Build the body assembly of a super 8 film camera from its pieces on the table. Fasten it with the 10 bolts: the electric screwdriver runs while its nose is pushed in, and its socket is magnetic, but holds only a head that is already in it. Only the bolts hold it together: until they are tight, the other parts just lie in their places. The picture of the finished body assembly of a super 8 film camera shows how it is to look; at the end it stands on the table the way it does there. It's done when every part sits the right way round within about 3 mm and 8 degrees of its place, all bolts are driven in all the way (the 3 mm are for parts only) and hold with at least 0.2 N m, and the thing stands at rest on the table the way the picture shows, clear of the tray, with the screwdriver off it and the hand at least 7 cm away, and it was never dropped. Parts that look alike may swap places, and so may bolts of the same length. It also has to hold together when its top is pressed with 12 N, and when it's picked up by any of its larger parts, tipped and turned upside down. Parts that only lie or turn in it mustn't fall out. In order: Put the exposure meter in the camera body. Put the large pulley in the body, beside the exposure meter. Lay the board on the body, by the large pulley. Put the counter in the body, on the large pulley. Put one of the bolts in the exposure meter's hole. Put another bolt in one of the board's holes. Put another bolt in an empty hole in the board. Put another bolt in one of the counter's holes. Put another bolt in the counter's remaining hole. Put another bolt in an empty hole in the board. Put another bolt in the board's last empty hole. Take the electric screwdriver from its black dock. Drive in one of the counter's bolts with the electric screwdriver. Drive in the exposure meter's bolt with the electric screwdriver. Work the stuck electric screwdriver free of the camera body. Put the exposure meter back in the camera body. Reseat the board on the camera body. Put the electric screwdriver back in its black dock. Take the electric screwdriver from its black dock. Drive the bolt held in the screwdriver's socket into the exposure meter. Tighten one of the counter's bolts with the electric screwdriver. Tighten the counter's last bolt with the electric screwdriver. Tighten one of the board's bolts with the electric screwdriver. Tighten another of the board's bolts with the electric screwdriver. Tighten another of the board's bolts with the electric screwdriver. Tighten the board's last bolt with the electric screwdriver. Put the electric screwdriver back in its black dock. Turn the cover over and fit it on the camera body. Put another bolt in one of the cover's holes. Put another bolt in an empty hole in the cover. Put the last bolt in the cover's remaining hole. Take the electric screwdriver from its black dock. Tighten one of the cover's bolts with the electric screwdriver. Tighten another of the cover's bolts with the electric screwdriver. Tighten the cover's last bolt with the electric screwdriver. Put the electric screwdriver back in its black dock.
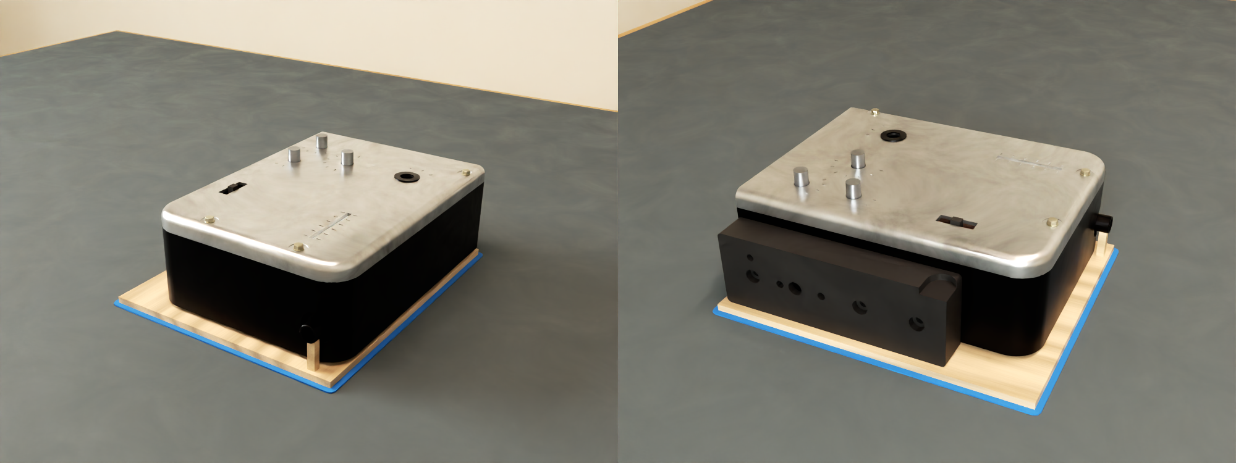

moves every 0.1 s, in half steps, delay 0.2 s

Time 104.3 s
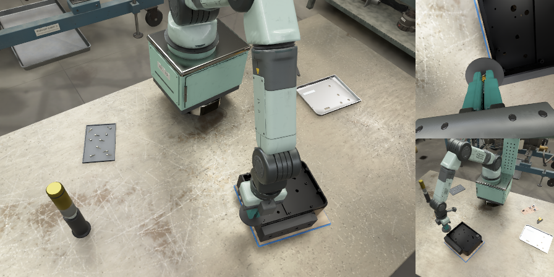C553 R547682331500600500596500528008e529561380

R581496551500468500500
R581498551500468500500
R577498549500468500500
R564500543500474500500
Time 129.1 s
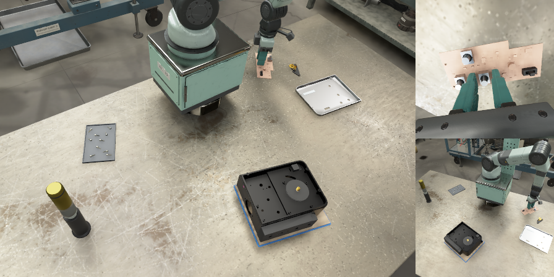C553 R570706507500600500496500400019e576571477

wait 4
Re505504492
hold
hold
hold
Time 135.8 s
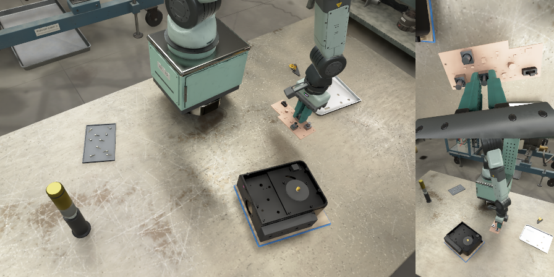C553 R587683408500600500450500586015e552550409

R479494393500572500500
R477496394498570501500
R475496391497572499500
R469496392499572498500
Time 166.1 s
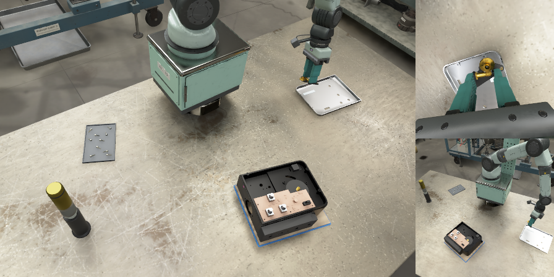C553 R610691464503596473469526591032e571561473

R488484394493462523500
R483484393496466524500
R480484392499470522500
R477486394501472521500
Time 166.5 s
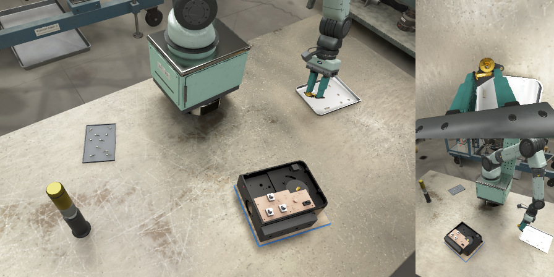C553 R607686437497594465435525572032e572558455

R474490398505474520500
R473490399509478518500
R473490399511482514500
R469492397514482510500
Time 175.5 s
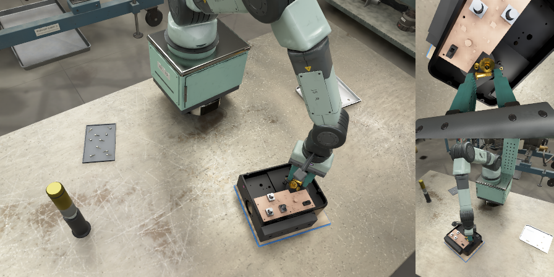C553 R578687357500600500410500544032e533564380

R500506500
R500506500
R499506498
R499508498
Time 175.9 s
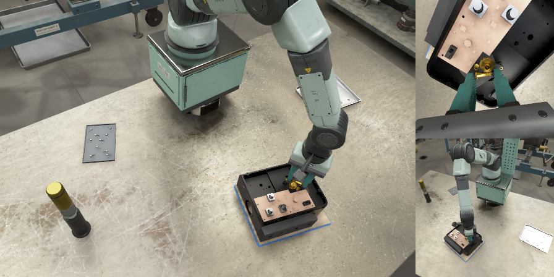C553 R578688357500600500410500544032e534565380

R500508500
R500506500
R500506500
hold
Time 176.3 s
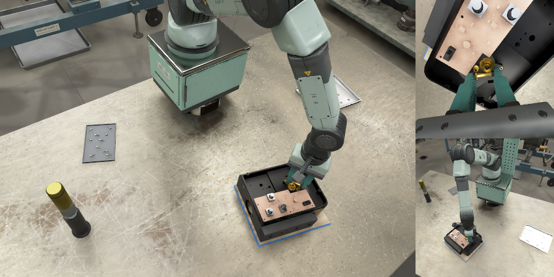C553 R578690357500600500410500544032e534566379

R500502500
hold
hold
hold
hold
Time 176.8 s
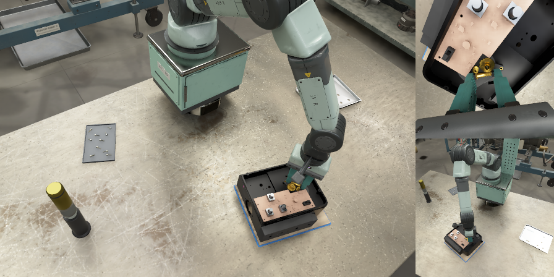C553 R578691357500600500410500544032e535566379

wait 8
R500500500500500500514
R500500500500500500506
hold
hold
hold
hold
hold
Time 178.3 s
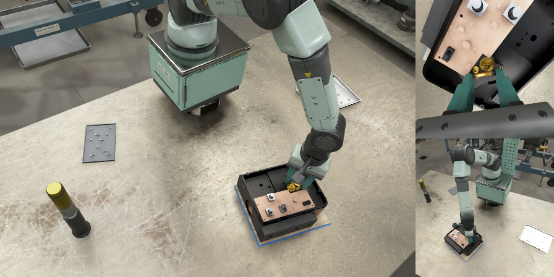C553 R578691357500600500410500544038e535566379

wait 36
R500496500
R500492500
R497484499
R494478499500502500490
R478482495500506500500
R458490493500512500482
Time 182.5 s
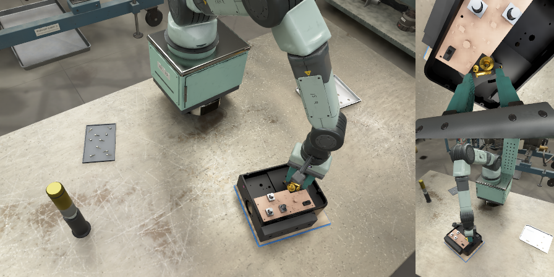C553 R577689357500600500410500544038e534565379

R432494488500518500500
R409494486500524500491
R396494487500526500500
R393494494500528500500
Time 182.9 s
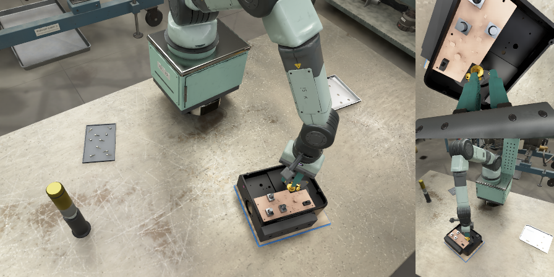C553 R566686355500600500416500554012e525559380

R391496495500528500500
R390498498500528500500
R393500503501528502500
R393498505501530502500
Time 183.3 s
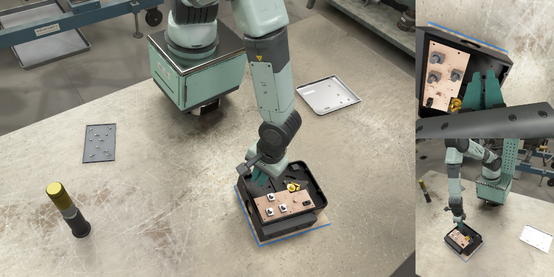C553 R546685353501600499427501568010e516555380

R390500509500530500500
R392502513500528500500
R392502515500528500500
R394502519500528500500
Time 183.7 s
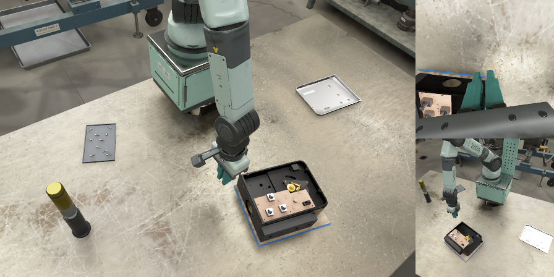C553 R522685354501600499444501583010e503551381

R394504523501528502500
R398504526501528502500
R398506528500530500500
R400506532500530500500
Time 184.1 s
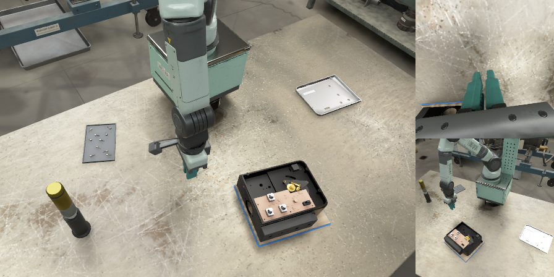C553 R499686358500600500462501593010e490550383

R403506534500530500500
R404508536500530500500
R407510536500528500500
R406512542501528502500
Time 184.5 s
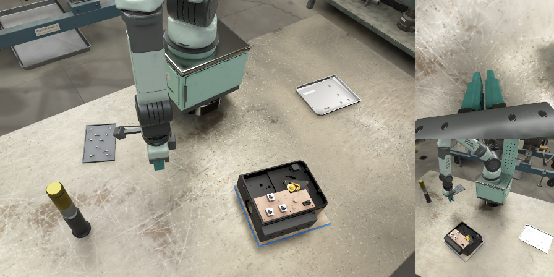C553 R477687365501600499484501599010e476550387

R407512544501530502500
R411512543500530500500
R414514547500530500500
R418514546500528500500
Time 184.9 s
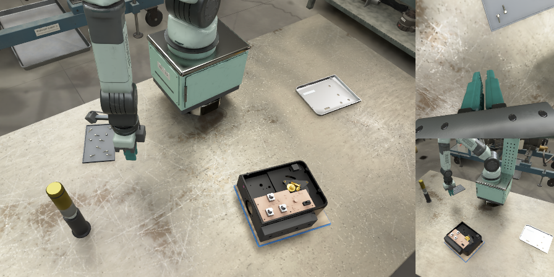C553 R457689373500600500505500600010e461551392

R424514547500528500500
R434514546501526502500
R448512534501520502500
R469508522500512500500
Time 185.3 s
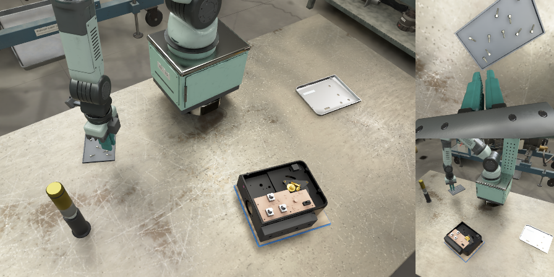C553 R438693384501600500529500596010e445555402

R486508511
R495508503
R498506501
R498504501
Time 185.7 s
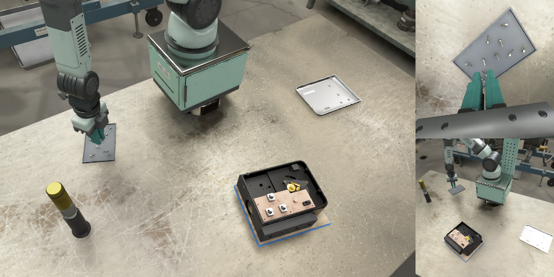C553 R432694389501600500537500593010e441556405

hold
hold
hold
hold
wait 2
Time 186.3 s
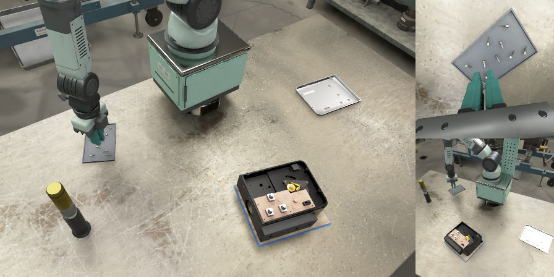C553 R431695389500600500536500593010e441557404

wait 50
R498502501
R494504501
R485510507500502500500
R476516510
R476524510
R482530509
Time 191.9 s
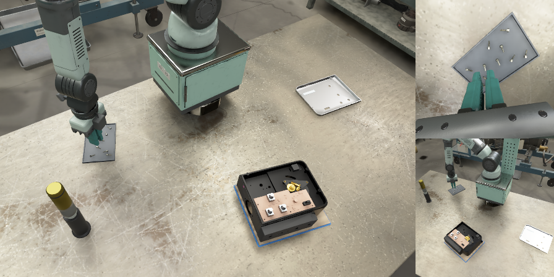C553 R429697390500600500537500593010e440558405

R488534507
R494530501
R497522499
R501516502
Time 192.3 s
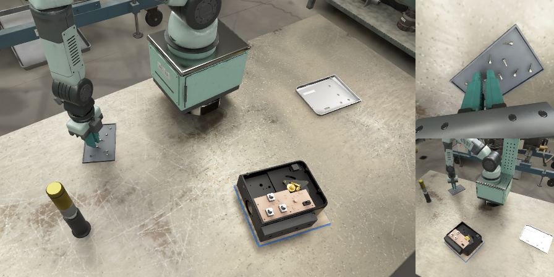C553 R426703391501600500537500593010e435564404

R500510500
hold
hold
R500500500500500500490
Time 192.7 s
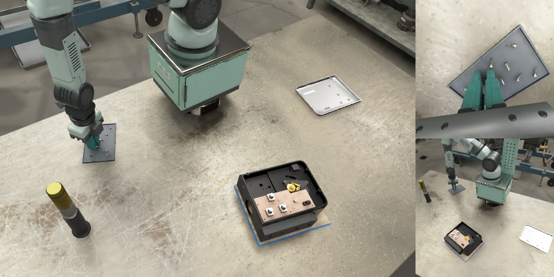C553 R425706391500600500537500593010e434567402

hold
hold
hold
hold
hold
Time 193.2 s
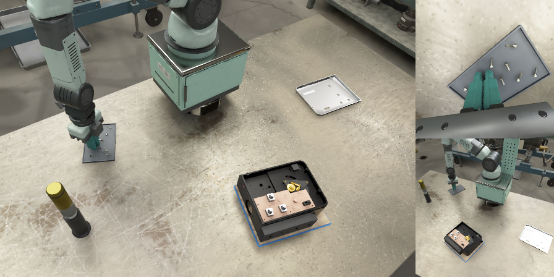C553 R425706391500600500537500593006e434567402

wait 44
R500496500
R500490500
R503480501
R505474497503500501500
R517470489513498502500e526476489
R531470478522496501500
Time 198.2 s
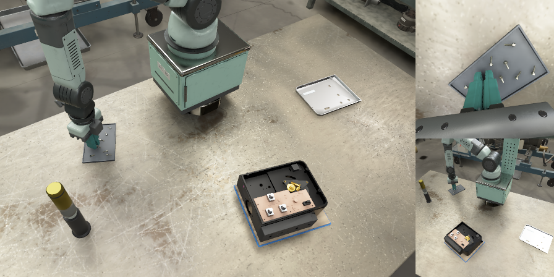C553 R426704391500600500537500593006e435565403

R547464466533494503500
R563458461542492507500
R574454456545490512500
R577458457543490516500
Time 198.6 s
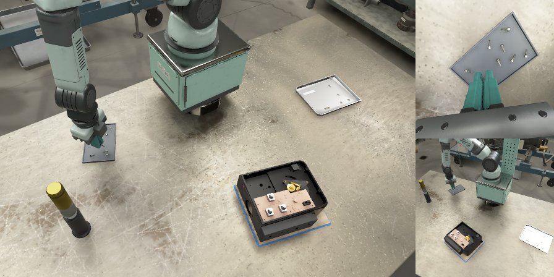C553 R432698387499599514535487593006e443561397

R582458454540488520500
R583460456538486523500
R586462456533484527500
R585466459529484527500
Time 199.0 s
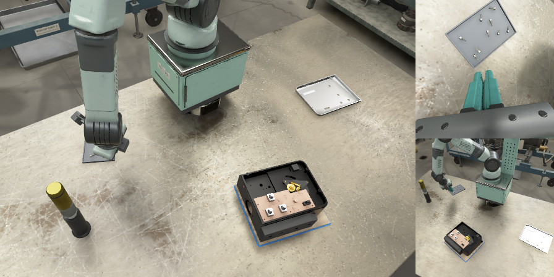C553 R451687376483587547531460586006e472561378

R589468461525482529500
R588472464521480530500
R591474465515480531500
R594476465512478530500
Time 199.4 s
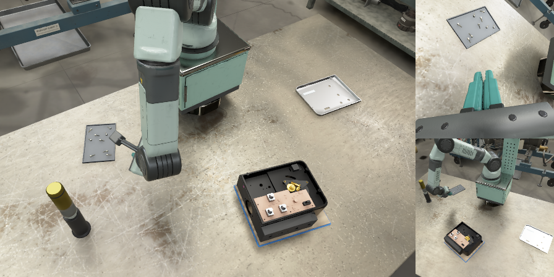C553 R467680368462572558530450581006e489565371

R596480469509476530500
R600484471506474532500
R597486475500474531500
R598488477498472527500
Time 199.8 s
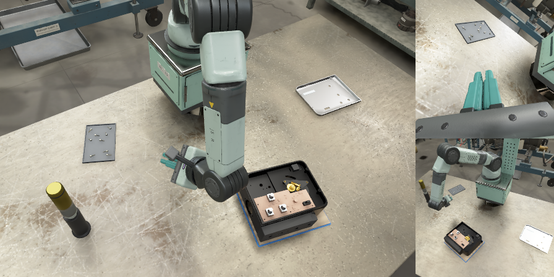C553 R488675361438555556528449581006e512572368

R599492478495472526500
R604494478492470526500
R604494482489468523500
R605498487487468520500
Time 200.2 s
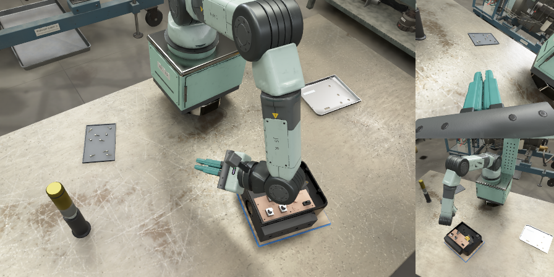C553 R512672355416539538520457588006e540583373

R607502490484466517500
R603506492485466514500
R608510496483464511500
R605510498480464510500
